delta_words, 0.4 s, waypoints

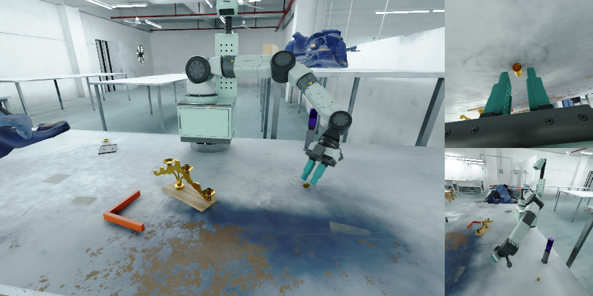R 302 371 656, -50 79 -36, 58 0 -81, 26. Camera 401, 0 36 93, 100 0 0

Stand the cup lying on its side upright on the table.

R left 2 down 11 near 1
